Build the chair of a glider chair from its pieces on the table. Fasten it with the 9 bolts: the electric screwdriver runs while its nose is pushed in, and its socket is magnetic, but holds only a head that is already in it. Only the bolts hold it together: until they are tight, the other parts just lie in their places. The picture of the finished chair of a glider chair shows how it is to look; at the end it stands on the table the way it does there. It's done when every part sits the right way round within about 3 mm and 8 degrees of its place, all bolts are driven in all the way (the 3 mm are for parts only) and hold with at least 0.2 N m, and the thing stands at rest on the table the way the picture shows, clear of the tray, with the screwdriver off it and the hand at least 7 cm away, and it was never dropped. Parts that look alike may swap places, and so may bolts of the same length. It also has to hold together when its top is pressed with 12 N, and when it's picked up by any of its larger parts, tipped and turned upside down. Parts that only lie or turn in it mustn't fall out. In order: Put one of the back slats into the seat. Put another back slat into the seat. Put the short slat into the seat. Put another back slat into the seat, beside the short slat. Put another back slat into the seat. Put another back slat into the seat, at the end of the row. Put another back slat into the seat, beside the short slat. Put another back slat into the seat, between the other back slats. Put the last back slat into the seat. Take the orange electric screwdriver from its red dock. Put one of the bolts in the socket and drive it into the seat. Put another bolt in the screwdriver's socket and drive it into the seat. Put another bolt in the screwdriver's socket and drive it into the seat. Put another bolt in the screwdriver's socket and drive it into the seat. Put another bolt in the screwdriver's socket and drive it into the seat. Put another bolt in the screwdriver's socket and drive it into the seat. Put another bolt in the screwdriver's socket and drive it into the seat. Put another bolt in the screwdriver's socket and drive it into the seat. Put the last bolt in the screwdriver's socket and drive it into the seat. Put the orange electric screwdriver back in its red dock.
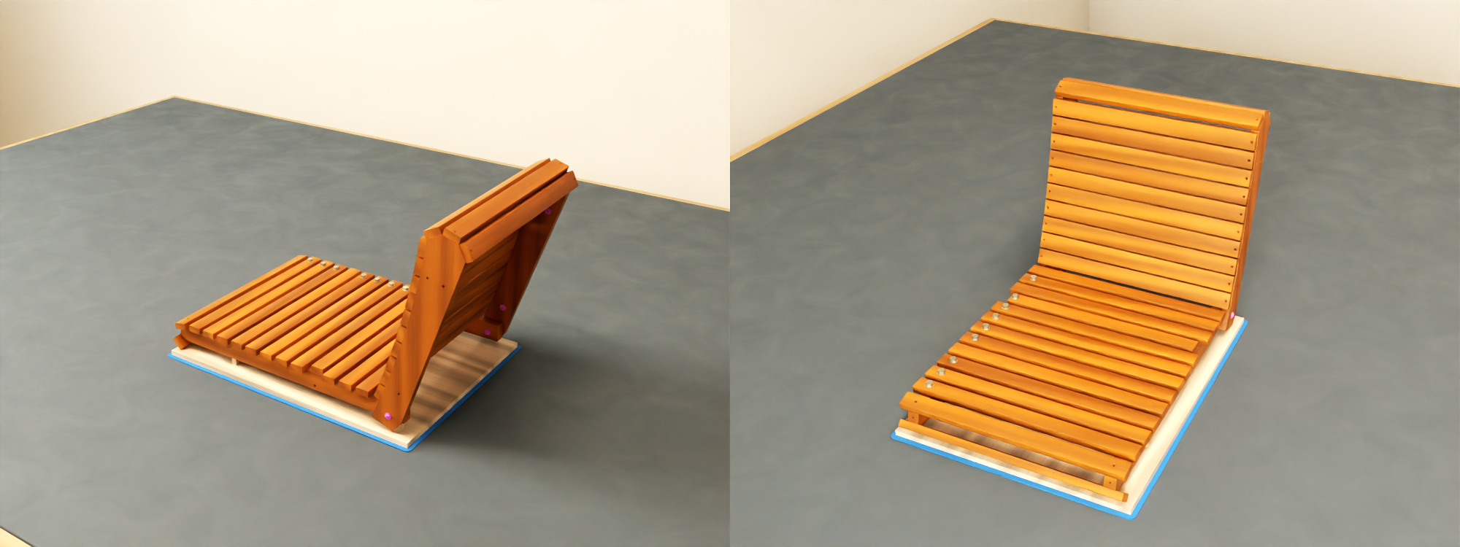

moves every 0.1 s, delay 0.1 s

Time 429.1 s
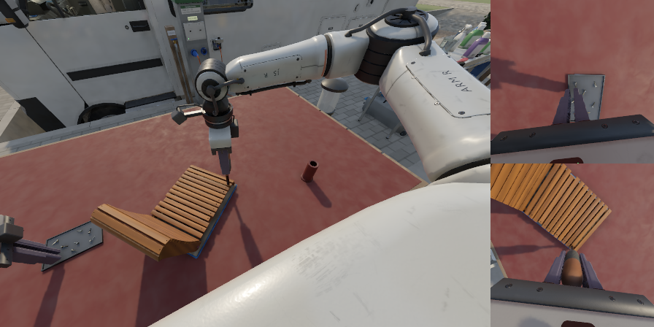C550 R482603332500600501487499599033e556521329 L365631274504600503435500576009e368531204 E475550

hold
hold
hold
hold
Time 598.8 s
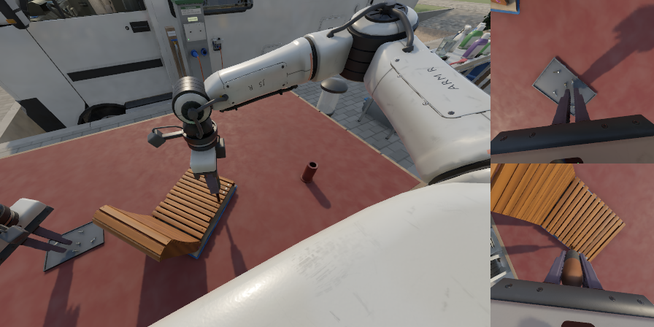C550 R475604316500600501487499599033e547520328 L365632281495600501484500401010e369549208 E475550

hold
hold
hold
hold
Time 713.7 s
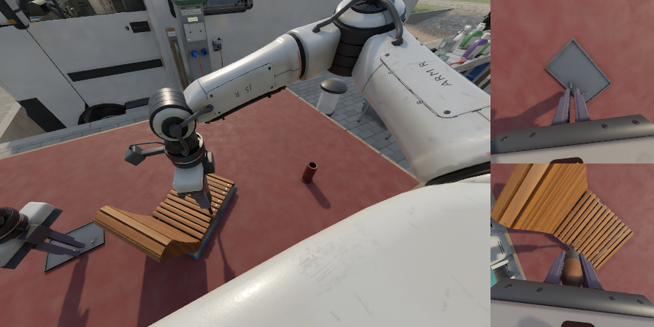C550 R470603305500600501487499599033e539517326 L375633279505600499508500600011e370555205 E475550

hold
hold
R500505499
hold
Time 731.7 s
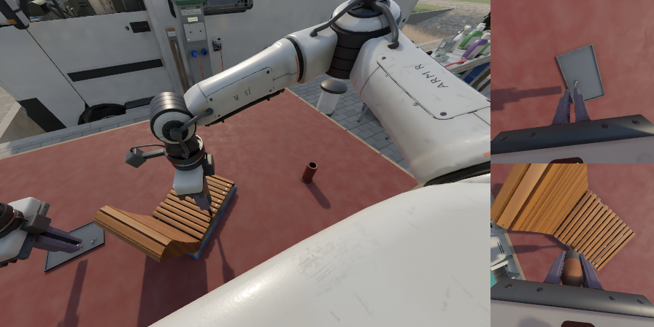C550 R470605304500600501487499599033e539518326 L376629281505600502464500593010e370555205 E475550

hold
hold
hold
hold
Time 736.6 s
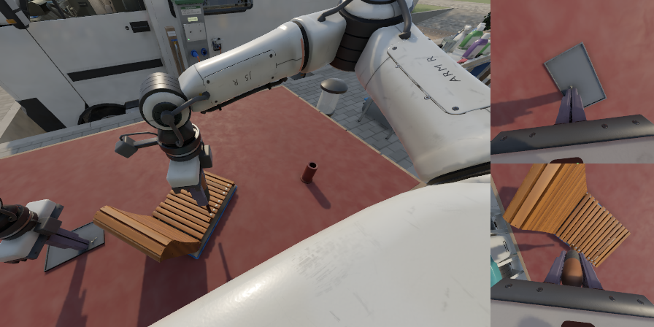C550 R470598304500600500487500599033e540515326 L374637283505600501479500598002e372558208 E475550

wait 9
R500498500
R502495501500502500500 L500499500
R504489503500504500500 L500496500
R506482504500505500500 L500491501500501499500
R508475505500507500500 L502485504501504498500
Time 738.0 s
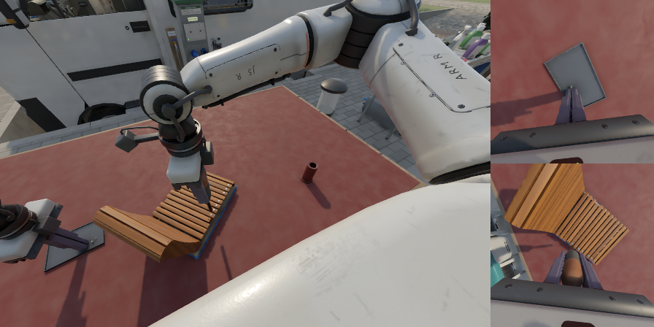C550 R471595305500600500491500600033e541514325 L374636283505600501479500598002e372558208 E475550

R511471506500510500500 L504479509503508497500
R513468507500511500500e517482495 L510475515505514495500
R514467508500511499500 L519473522508521492500
R513467508500510499500 L528472525510526491500
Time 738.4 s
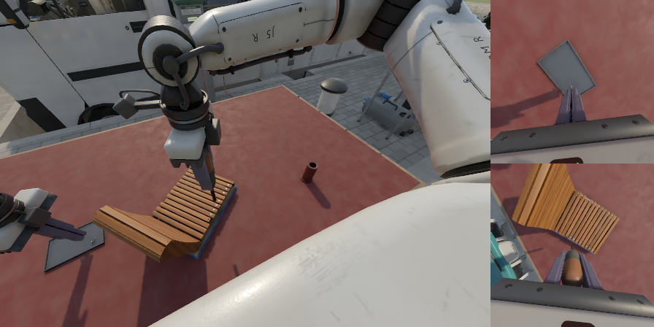C550 R477580308500600500507500600033e550505324 L379625290514599507500493600002e371556210 E475550

R512467508500510500500 L535471525513528491500
R512468507500511500500 L540472523515529491500
R513469506500511500500 L543473522516528492500
R513469506500511500500 L544475521517527493500
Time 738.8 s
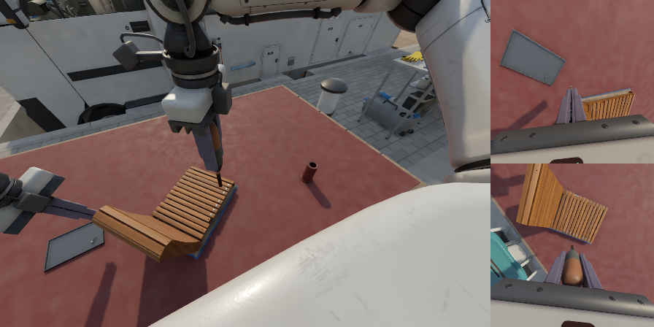C550 R482568311500600500521500598033e555501322 L393614299529594516534474590002e371556213 E475550

R514469507500511500500 L545477520518527493500
R514469508500510499500e513486491 L545478518519527494500e502503506
R514469508500510499500 L547478517521526494500
R514471508500511500500 L547478516522524495500
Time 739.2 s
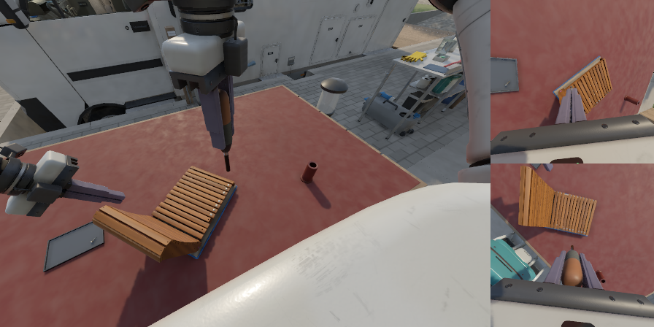C550 R488555314500600500536500593033e561496319 L413604307546585525562449559002e372557216 E475550

R515475507500510500500 L548479515523523496500
R513481507500508500500 L548479514525523497500
R509488505500506500500 L548479512526522497500
R506494504 L548479511526520498500
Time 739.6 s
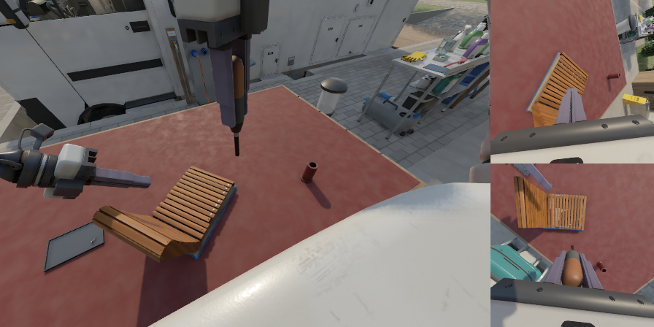C550 R494545317500600500549500587033e566493316 L434595314561572534572432513002e374561219 E475550

R503498502501501499500 L549480511527519498500
L550482511528518499500
L550483509529516499500
R500500500 L549482506530515500500
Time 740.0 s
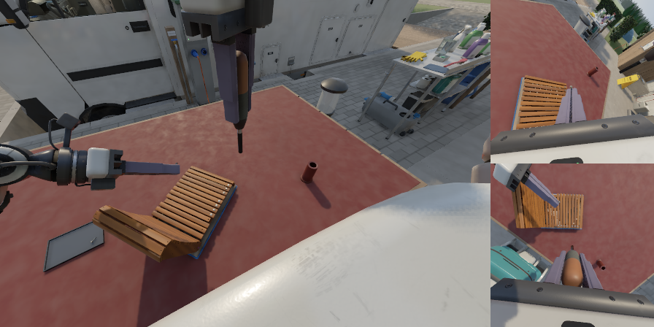C550 R495545318501600501550499586033e567493316 L458585319574552542567438459002e380570223 E475550

L549483505531514501500
L549485504531512501500
L550488501531510501500
L548492497531509501500
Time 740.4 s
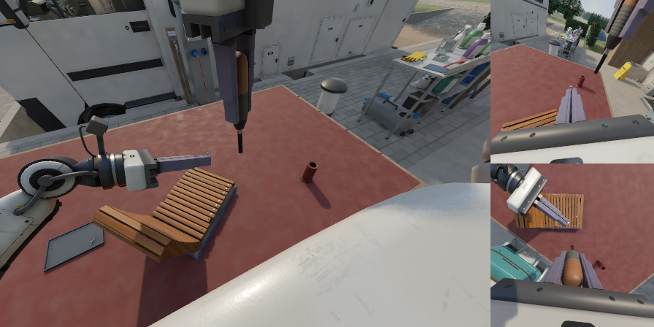C550 R495545318501600501550499586033e567493316 L477579321581535547558463428002e385577226 E475550

L542496493528507501500
L532499491523505501500
L520501491516503501500
L511501494509501501500
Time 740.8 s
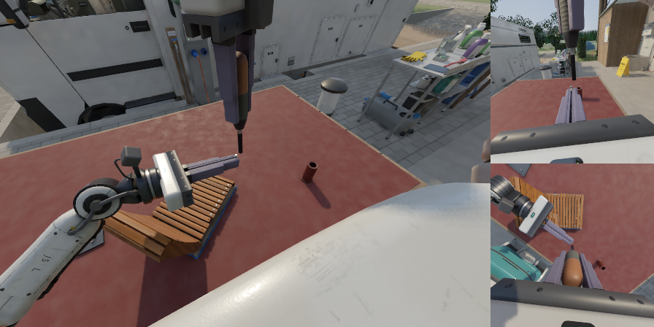C550 R495545318501600500550499586033e567493316 L493578318585518549551495414002e394587226 E475550

L504501497
hold
L499501500500501500500
hold
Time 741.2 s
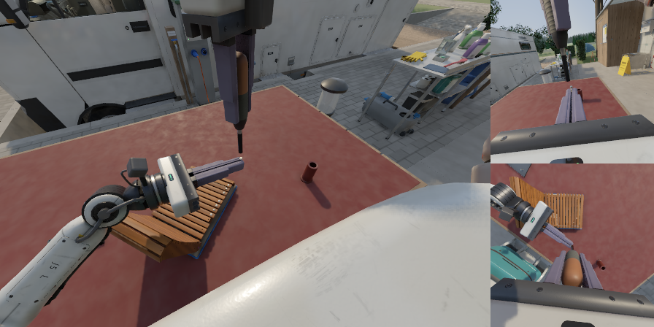C550 R495545318501600500550499586033e567493316 L495578316585516549550500413002e395589225 E475550

L500499500
hold
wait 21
R500500499
R500502497
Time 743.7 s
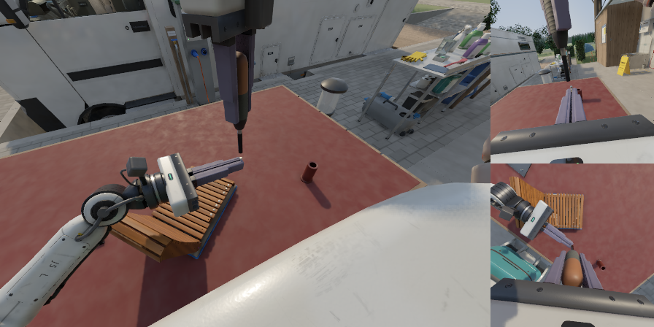C550 R495545318501600500550499586033e567493316 L495578317586516549550500413002e395589225 E475550

R500504497
R500506497
R500506498
R500504499
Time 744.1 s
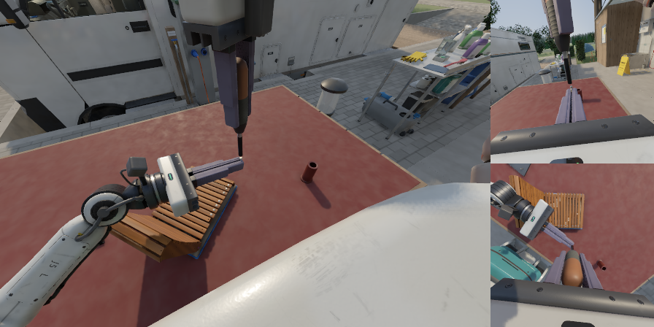C550 R495547316501600501550499586033e568493316 L495578317586516549550500413002e395589225 E475550

R500502500
R500501500
hold
R500500500
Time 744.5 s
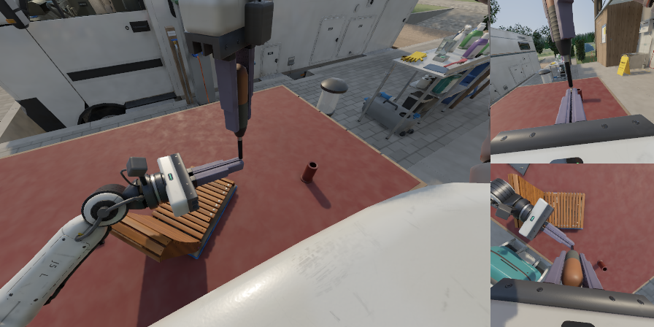C550 R495549316501600500550499586033e568494317 L495578317586516549550500413002e395589225 E475550

hold
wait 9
R501500500500494500500
R501500500500486501500
R501499500500483501500
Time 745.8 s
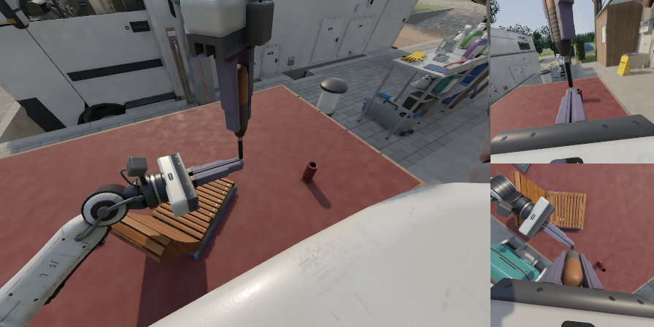C550 R495549316500600501545499589033e568494317 L495578317586516549550500413002e395589225 E475550

R500499500500483500500
R500499499500482500500e499501501
R500499499500482500500
R500499499500483500500
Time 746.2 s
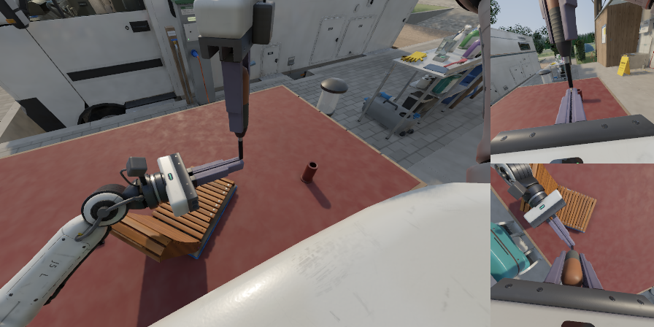C550 R495549316500600501516499599033e568496318 L495578317586516549550500413002e395589225 E475550

R500500500499483500500
R500499500499483500500
R500499500499483500500
R500499499500482500500
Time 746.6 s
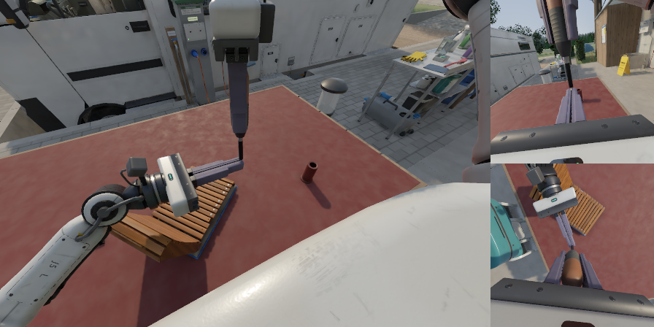C550 R495549317500600500490500600033e568498319 L495578316586516549550500413002e395589225 E475550

R500499499500482500500
R500499499500483500500
R500499499499483500500
R500499500499483500500e499501501
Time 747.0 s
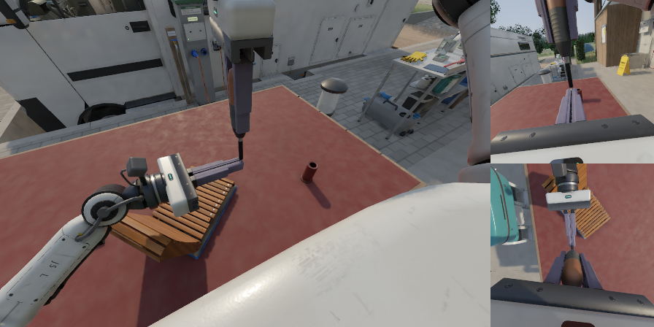C550 R495549316500600500467500594033e567500320 L495578316586516549550500413002e395589225 E475550

R500499500499483500500
R500499499500483500500
R500499499500482500500
R500499499499482500500
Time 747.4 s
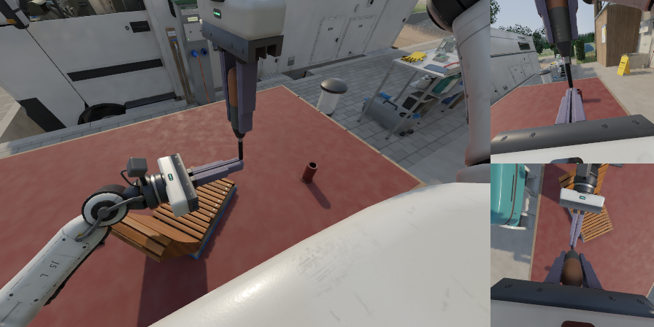C550 R495549317500600500441500581033e567502321 L495578317586516549550500413002e395589225 E475550

R499499500499484500500
R499499499500494500500
R499500499500504500500
R500499499500505500500
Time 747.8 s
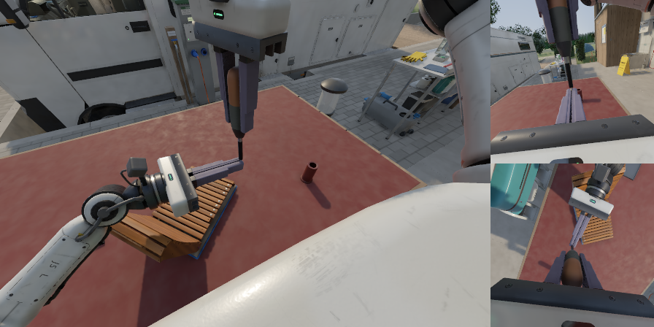C550 R495549316500600500432500573033e566503321 L495578316586516549550500413002e395589225 E475550

hold
R500498500
hold
hold
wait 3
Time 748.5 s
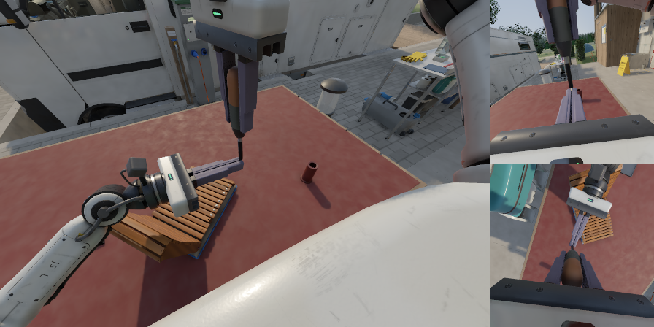C550 R495549317500600500434500575033e566502321 L495578317586516549550500413002e395589225 E475550

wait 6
L500500500500499500514
L500500500500499500506
hold
hold
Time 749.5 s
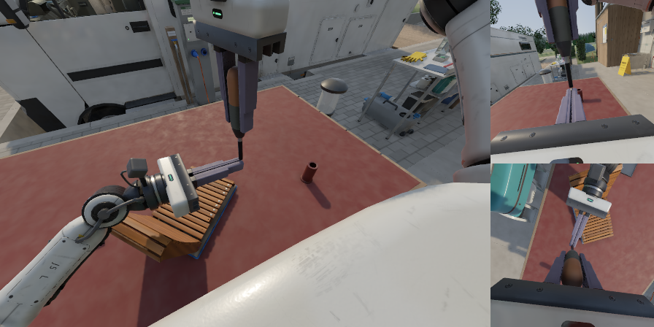C550 R495549317500600500434500575033e566502321 L495578316585516550551500414002e395589224 E475550

hold
R500498500
R500497500 L500500500
R500495500e501495497
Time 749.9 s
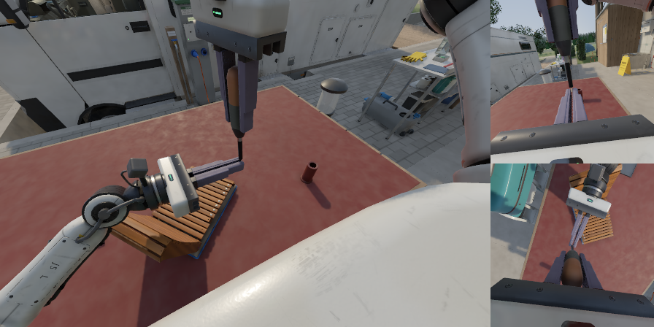C550 R495549317500600500434500575033e566502321 L495578317585516550551500414005e395589224 E475550

R500492500
R500491502e501490495
R500492503
R500494502e501493496
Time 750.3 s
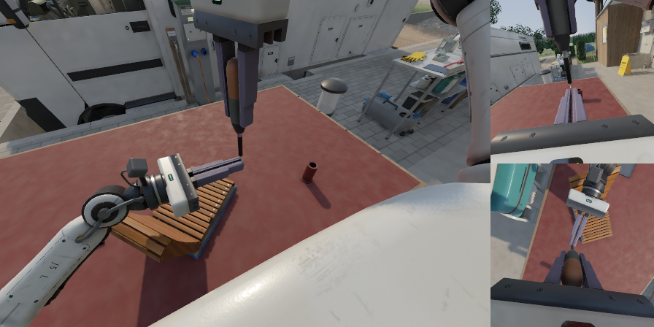C550 R495546317500600500434500575033e566500320 L495578317585516550551500414005e395589224 E475550

R500497502
hold
hold
hold
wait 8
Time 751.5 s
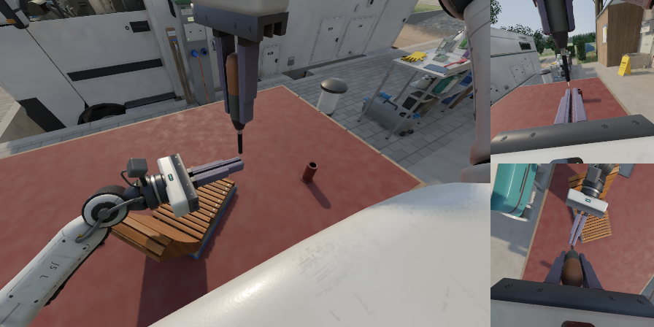C550 R495545318500600500434500575033e566498319 L495578317585516550551500414005e395589224 E475550

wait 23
R500499500500501500500
R498502499 L499500499
R496505497500502500500 L497499499
R493511494500504500500 L490498500496500500500
R490517493500507500500 L483497501492499500500
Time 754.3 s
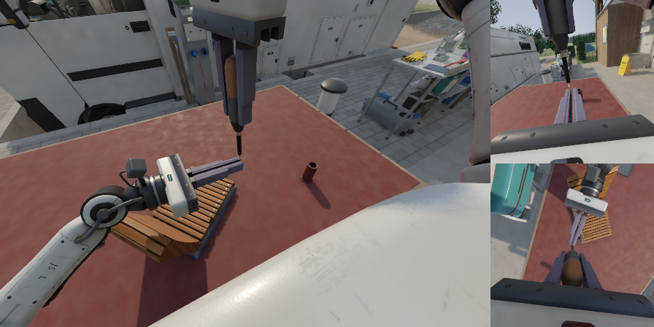C550 R494546317500600500435500576033e566498319 L495578316585516550551500414005e395589224 E475550

R488524491499508500500 L472494505486497500500
R487529489498509500500 L463495507479496500503
R488531485497509498500 L454497508475492500500
R485532486497509498500e483505504 L452503502473491500504
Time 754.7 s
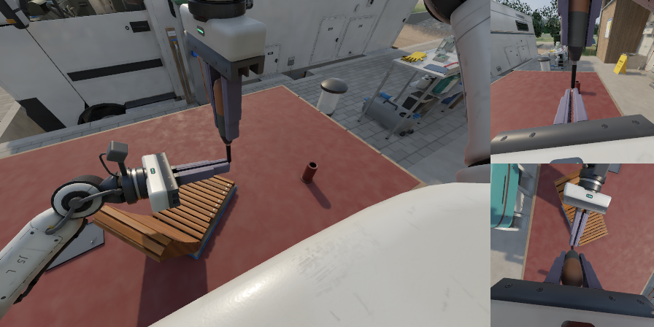C550 R489554314498600503445497583033e563499320 L483579317583528547553481417005e389582225 E475550

R485527488499510500500 L450513497471490501500
R485525488500510501500 L450514494471489502500
R485526489500509501500 L451516494472487503500
R485526491500509500500 L452519494473486503503
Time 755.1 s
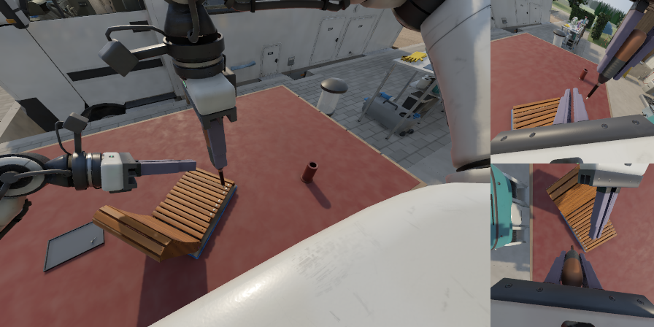C550 R481569308500600500459500591033e554502322 L459583317575551542566449445007e379569222 E475550

R486526491500509500500 L451520492474485503500
R486526490500510500500 L451521489474484504500
R486526490500510501500e482505501 L452522487475483505500
R487527493500509501500 L453523486476482506500
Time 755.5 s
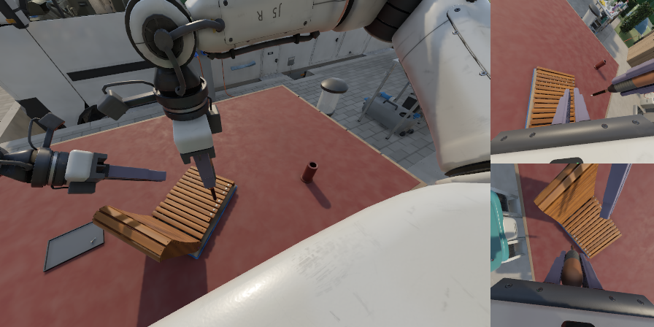C550 R476580304500600500471500596033e548505323 L441590313564568536576438480010e375563219 E475550

R489527494500508500500 L454525485477481506500
R491525494500507500500 L454525485478480507500
R493520495500506500500 L455526484479479507500
R496514496500504500500 L457526483481478508500
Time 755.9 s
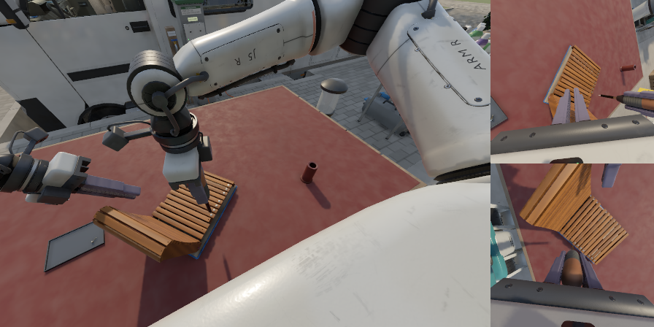C550 R471593301500600500484500599033e539510324 L418603306547585524580448529010e373558216 E475550

R498508498 L458526481482477509500
R500503500 L458526480483476510500
L460528479484476511500
L463530477485476511500
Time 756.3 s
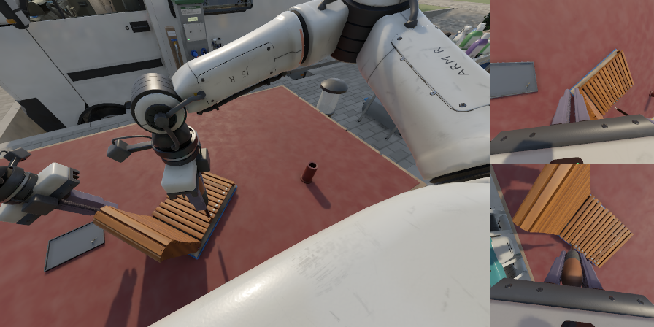C550 R470597301500600500487500599033e538511324 L399614298528595513568470567010e372556214 E475550

R500499500 L469532475486476511500
L476532475489478511500
L484527479492482510500
L491521484494487507500
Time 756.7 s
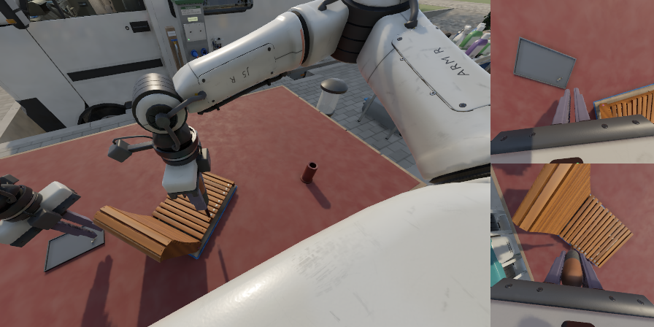C550 R470597301500600500487500599033e538511324 L387628287510599502544494590010e372557211 E475550

L495513491497493504500
L498507497499497502500
hold
hold
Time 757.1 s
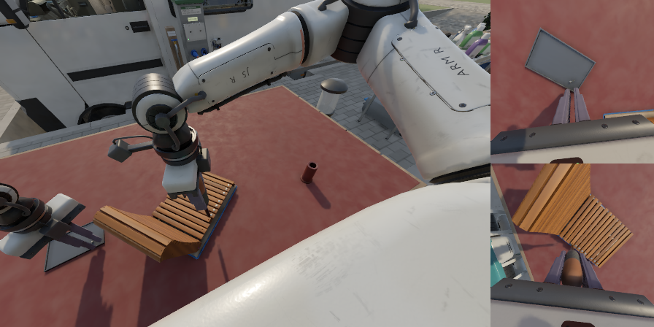C550 R470597301500600500487500599033e538511324 L385633284505600498535500594010e372558210 E475550

hold
hold
hold
hold
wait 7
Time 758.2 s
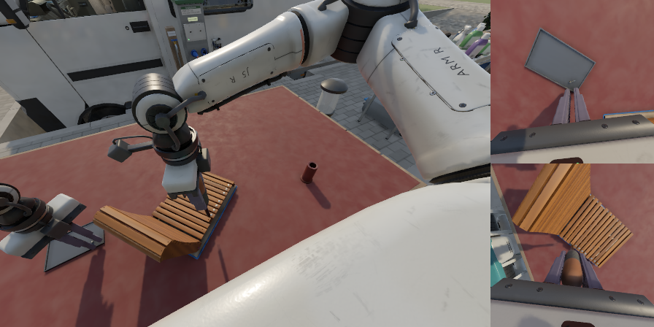C550 R470597301500600500487500599033e538511324 L385633284505600498535500594010e372558211 E475550

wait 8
R499501500
R496505499
R494507499
R496506499
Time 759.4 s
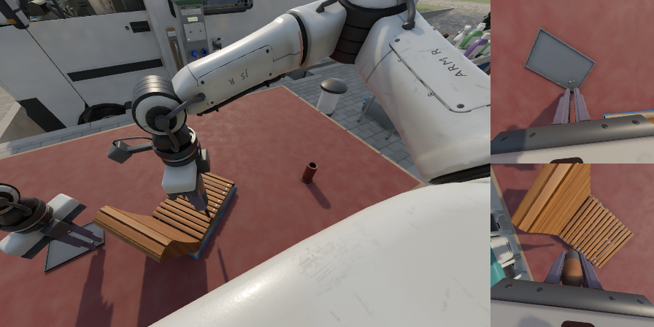C550 R469599300500600500487500599033e536512324 L385633284505600498535500594010e372558211 E475550

R499504499
R501503499500500501500
R501503500
R500503500
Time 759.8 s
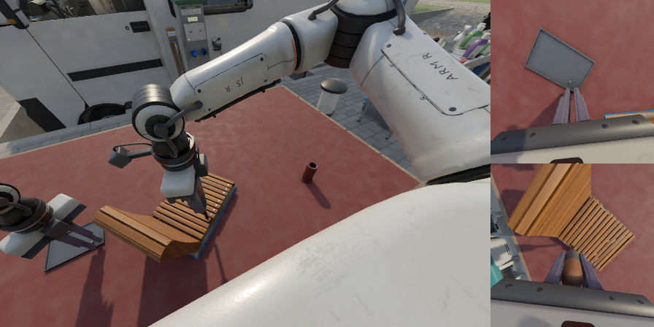C550 R468601300499600500487500599033e536513324 L385633284505600498535500594010e372558211 E475550

hold
R500503500 L500501500
hold
hold
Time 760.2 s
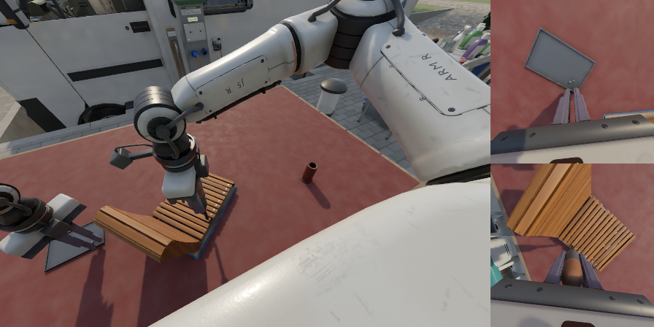C550 R468601300500600500487500599033e536513324 L385633284505600498535500594010e372558211 E475550

hold
hold
hold
hold
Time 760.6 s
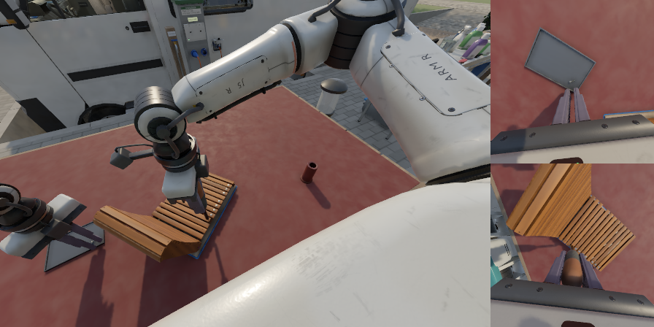C550 R468601300500600500487500599033e536513324 L385633284505600498535500594010e372558211 E475550

hold
hold
R500500501
R500497501
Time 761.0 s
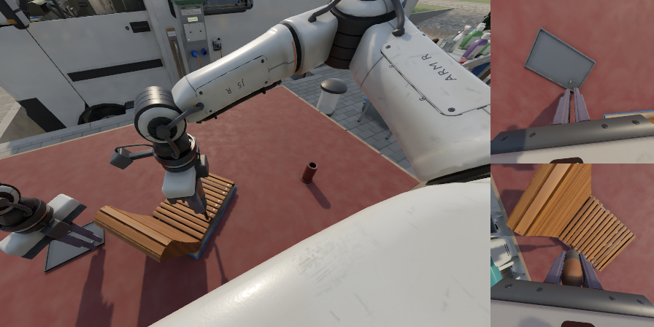C550 R468601300500600500487500599033e536513324 L385633284505600498535500594010e372558211 E475550

R500496500
hold
R500499500
R501502500
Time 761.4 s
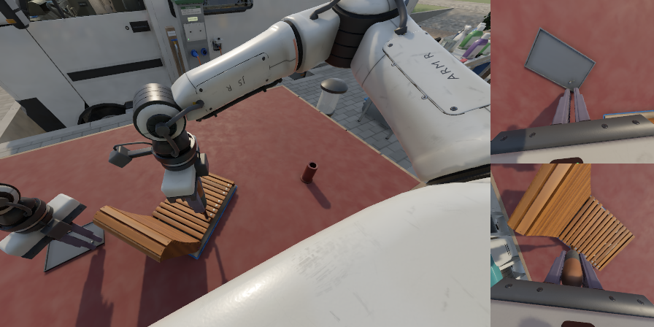C550 R468600300499600500487500599033e536513324 L385633284505600498535500594010e372558211 E475550

R501504500
R501503500
R500504500
hold
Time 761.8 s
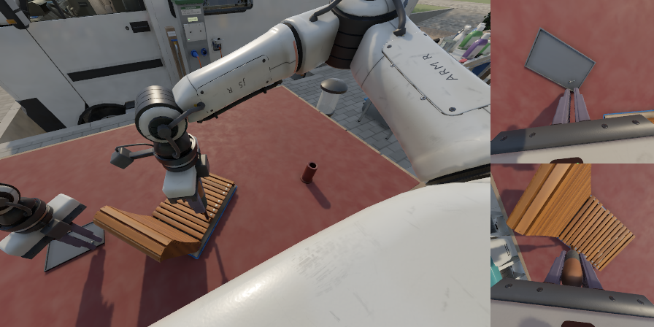C550 R468601300499600500487500599033e536513325 L385633284505600498535500594010e372558211 E475550

hold
hold
hold
hold
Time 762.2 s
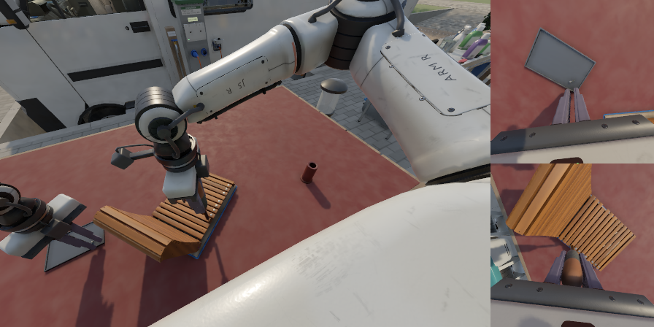C550 R468602300500600500487500599033e536514324 L385633284505600498535500594010e372558211 E475550

hold
hold
hold
R500498500
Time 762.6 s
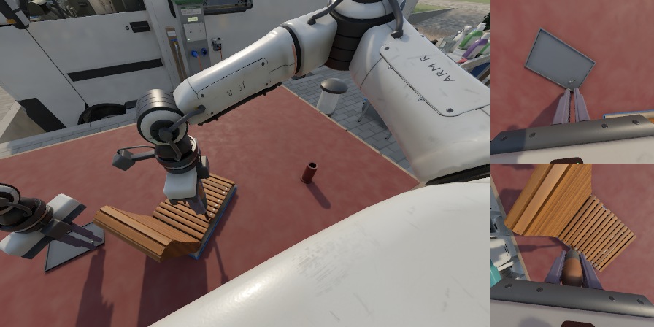C550 R468602300500600500487500599033e536514324 L385633284505600498535500594010e372558211 E475550

R500495500
R500493500
R500495500
hold
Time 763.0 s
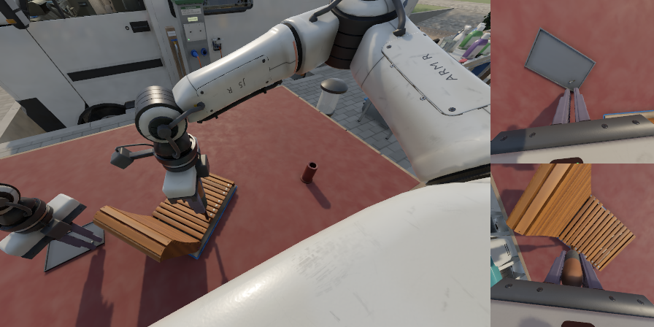C550 R468601300499600500487500599033e537513324 L385633284505600498535500594010e372558211 E475550

R500501500
R500502500e498498499
R500503500
R500502500
